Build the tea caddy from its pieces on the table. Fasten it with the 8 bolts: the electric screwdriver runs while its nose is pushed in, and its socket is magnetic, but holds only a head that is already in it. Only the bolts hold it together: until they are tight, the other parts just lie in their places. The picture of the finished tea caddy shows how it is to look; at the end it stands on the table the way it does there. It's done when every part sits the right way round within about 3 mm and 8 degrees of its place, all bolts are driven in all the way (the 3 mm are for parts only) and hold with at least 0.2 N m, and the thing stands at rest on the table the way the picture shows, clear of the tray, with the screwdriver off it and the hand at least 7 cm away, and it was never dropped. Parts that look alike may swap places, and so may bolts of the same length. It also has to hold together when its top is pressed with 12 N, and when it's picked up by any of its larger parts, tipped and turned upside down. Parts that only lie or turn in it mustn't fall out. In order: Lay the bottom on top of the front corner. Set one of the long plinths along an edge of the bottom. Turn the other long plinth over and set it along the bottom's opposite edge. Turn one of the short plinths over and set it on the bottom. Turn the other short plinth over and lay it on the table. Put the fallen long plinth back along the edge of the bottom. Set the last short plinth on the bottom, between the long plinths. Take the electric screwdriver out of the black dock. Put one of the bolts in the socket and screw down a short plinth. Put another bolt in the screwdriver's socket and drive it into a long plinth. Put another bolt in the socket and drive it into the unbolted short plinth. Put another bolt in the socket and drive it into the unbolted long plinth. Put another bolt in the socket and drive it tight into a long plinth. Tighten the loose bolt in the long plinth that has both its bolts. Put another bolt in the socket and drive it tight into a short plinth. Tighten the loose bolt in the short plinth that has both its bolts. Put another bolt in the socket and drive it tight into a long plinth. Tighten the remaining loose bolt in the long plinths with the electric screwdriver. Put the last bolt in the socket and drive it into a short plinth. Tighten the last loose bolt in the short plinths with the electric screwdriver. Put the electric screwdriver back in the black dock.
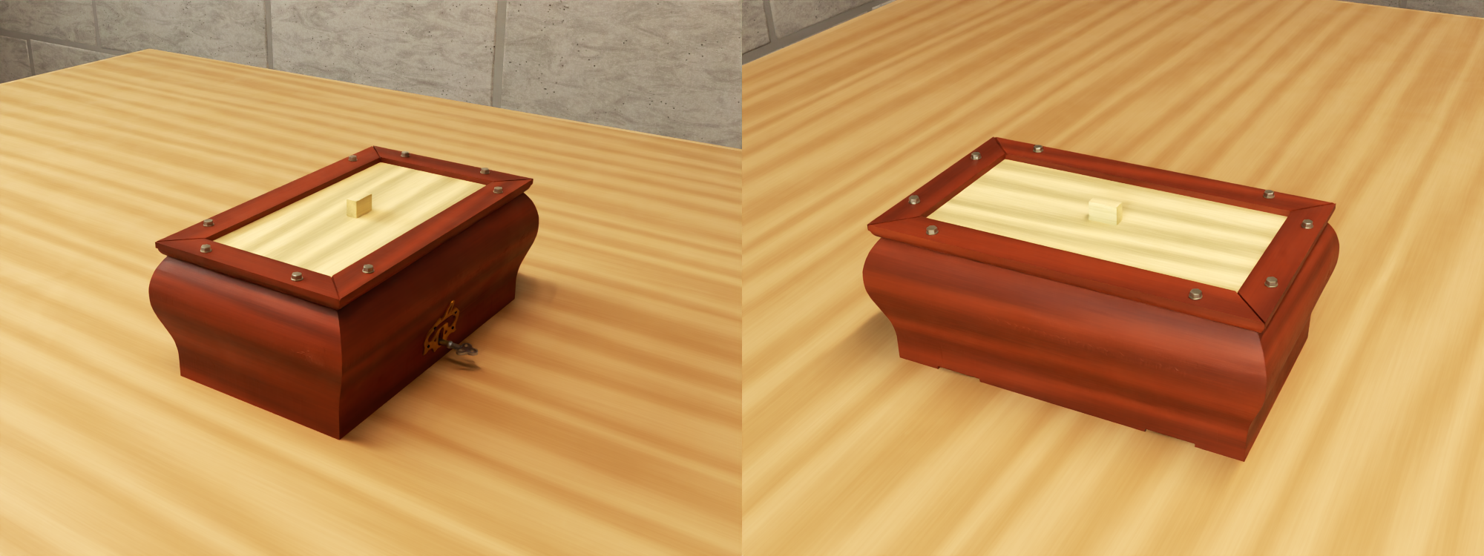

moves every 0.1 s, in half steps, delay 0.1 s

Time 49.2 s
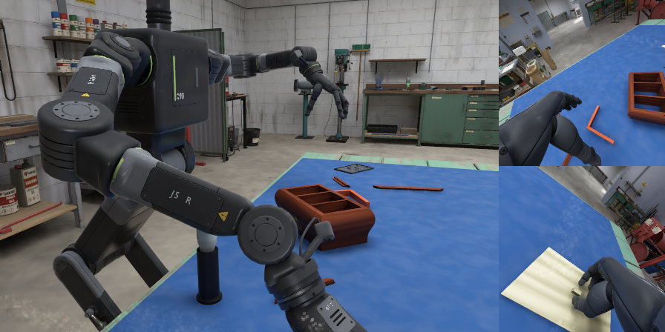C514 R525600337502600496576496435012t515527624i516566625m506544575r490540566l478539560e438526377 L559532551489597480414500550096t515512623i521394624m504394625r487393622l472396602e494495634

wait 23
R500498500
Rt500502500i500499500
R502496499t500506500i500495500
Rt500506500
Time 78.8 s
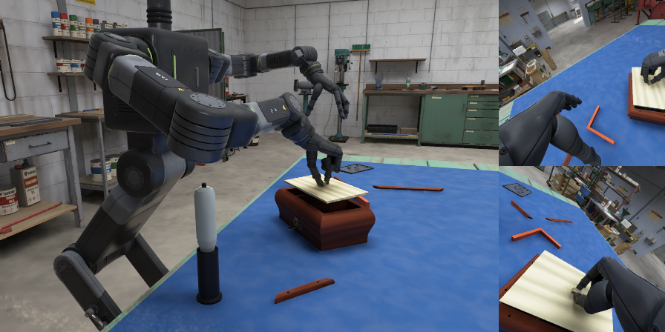C514 R546571476514599506594485531000t515534624i516553626m506545566r490542558l478541553e481519397 L559532551489597480414500550096t515512623i521394624m504394625r487393622l472396602e494495634

Re523428500
Re520438503
hold
hold
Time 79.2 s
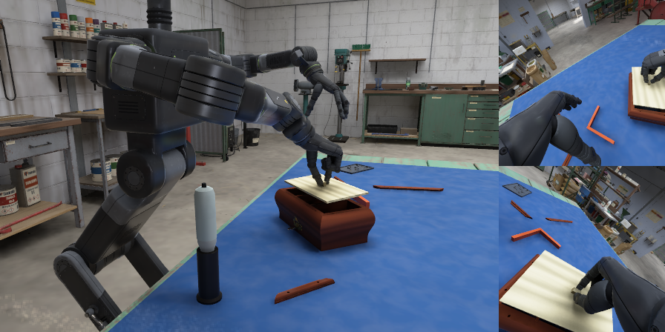C514 R546571476514599506594485531000t515534624i516553626m506545566r490542558l478541553e484508396 L559532551489597480414500550096t515512623i521394624m504394625r487393622l472396602e494495634

hold
R499498498
hold
hold
hold
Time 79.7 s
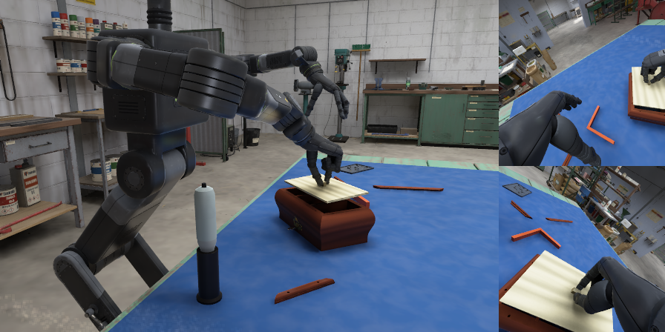C514 R546571476514599506594485531000t515534624i516553626m506545566r490542558l478541553e484508396 L559532551489597480414500550096t515512623i521394624m504394625r487393622l472396602e494495634

hold
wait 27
R497502499501500502500
R497508499502502506500
R496514500501502508500
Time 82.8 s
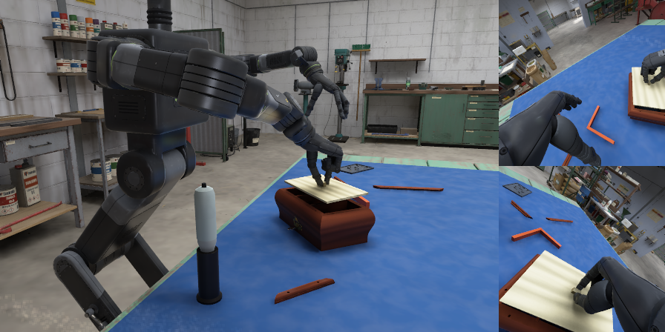C514 R546572476512599507594486530000t515534624i516553626m506545566r490542558l478541553e485508397 L559532551489597480414500550096t515512623i521394624m504394625r487393622l472396602e494495634

R496520501499502509500
R496520501501502508500e508500510
R496514501
R497506499
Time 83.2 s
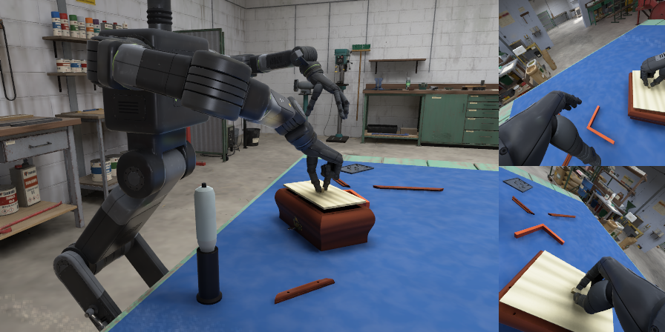C514 R545576476507599507595491529000t515534624i516553626m506545566r490542558l478541553e486508398 L560532551489597480414500550096t515512623i521394624m504394625r487393622l472396602e494495634

hold
hold
hold
hold
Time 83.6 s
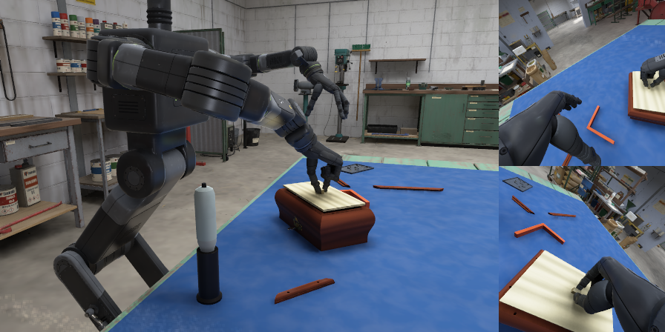C514 R545576476507599507595491529000t515534624i516553626m506545566r490542558l478541553e486509398 L559532551489597480414500550096t515512623i521394624m504394625r487393622l472396602e494495634

hold
hold
hold
hold
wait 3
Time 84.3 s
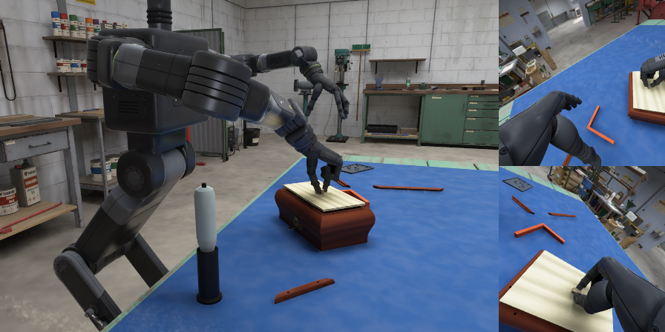C514 R545576476507599507595491529000t515534624i516553626m506545566r490542558l478541553e486509398 L559532551489597480414500550096t515512623i521394624m504394625r487393622l472396602e494495634

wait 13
R499498498498500501500
hold
R499500498497500499500
R499504498497500499500
R499506498
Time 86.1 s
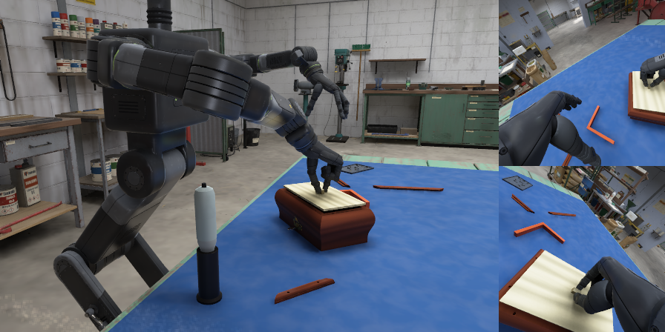C514 R545576476507600506595491529000t515534624i516553626m506545566r490542558l478541553e486509399 L559532551489597480414500550096t515512623i521394624m504394625r487393622l472396602e494495634

R499506498
R499506498
R499506498
R499504498
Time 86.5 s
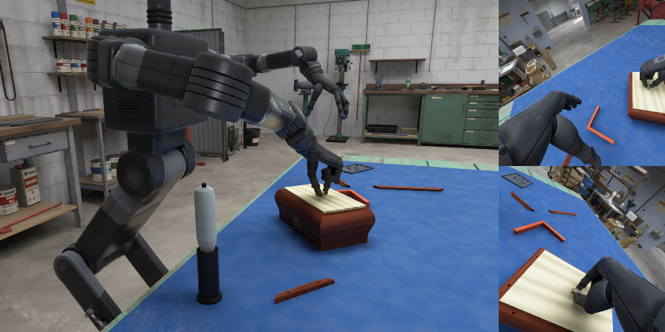C514 R545578476507600505595492529000t515534624i516553626m506545566r490542558l478541553e486510399 L559532551489597480414500550096t515512623i521394624m504394625r487393622l472396602e494495634

R499498498
Ri501494498
R499498498
hold
hold
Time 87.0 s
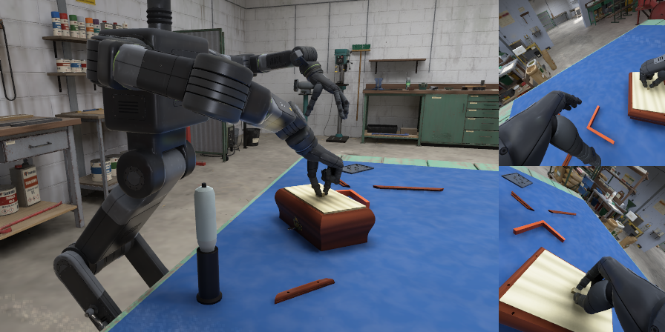C514 R545578476507600505595492529000t515534625i516553625m506545566r490542558l478541553e486510399 L559532551489597480414500550096t515512623i521394624m504394625r487393622l472396602e494495634

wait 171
Rt501506499
hold
hold
Rt501506498i501493497
hold
hold
Ri501494498
hold
Ri501493498
hold
hold
hold
hold
hold
hold
hold
hold
hold
hold
hold
hold
hold
R497496499
hold
R496498501
hold
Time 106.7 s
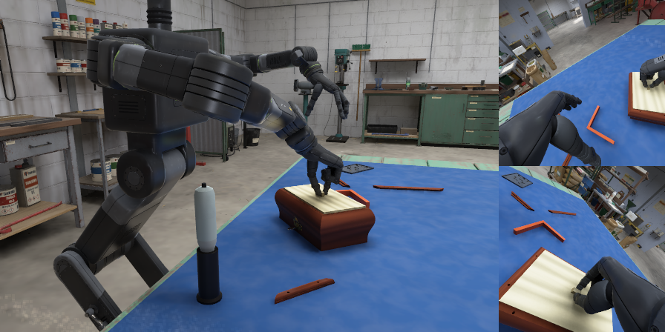C514 R545578476507600505595491529000t515534624i516553626m506545566r490542558l478541553e486510399 L559532551489597480414500550096t515512623i521394624m504394625r487393622l472396602e494495634

R496498500
hold
hold
R497498499
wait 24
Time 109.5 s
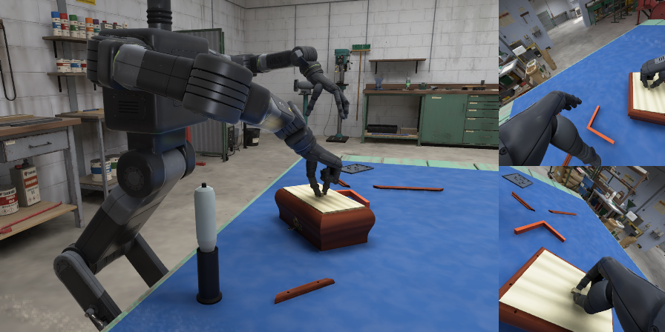C514 R545578476507600505595491529000t515534624i516553626m506545566r490542558l478541553e486510399 L559532551489597480414500550096t515512623i521394624m504394625r487393622l472396602e494495634

R500498500
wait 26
Ri501494498
Rt500503499i500497499
Rt500499500i500501500
Rt500499500
Rt500498500i500502500
Rt500498500i499502500
Rt500496500i499504500
Ri499508500m500499503r500500502l500500502
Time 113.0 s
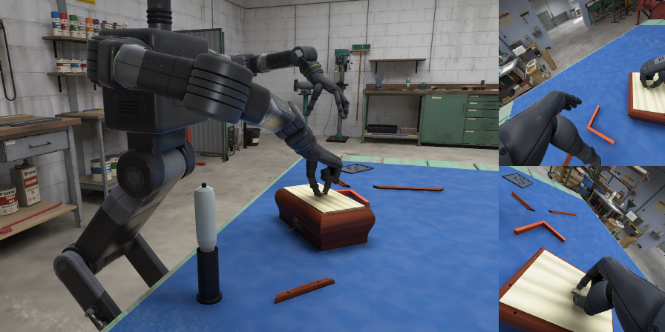C514 R545578476507600505595491529003t515531624i516555626m506545566r490542558l478541553e486510399 L559532551489597480414500550096t515512623i521394624m504394625r487393622l472396602e494495634

Rt501500500i499507500m500499505r500500504
Rm500501504r500499504l501498503
Rt500502500m500501503r500500503l501498503
Rt500501500m500500502r500500502l500499504
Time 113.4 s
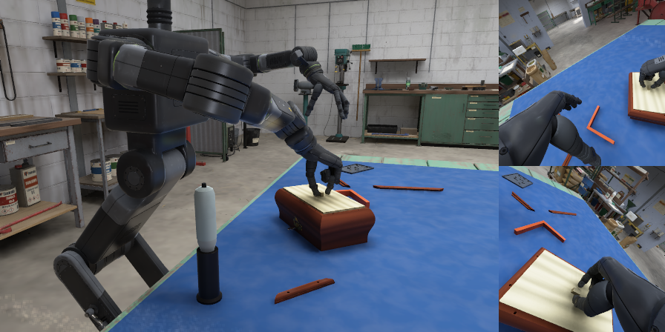C514 R545578476507600505595491529008t515530624i515562626m506544570r490541562l479540556e486510399 L559532551489597480414500550096t515512623i521394624m504394625r487393622l472396602e494495634

Rm500500502r500500502l500500502
R497496499m500500502r500500502l500500502
R497494499m500500502
R498486494r500499501
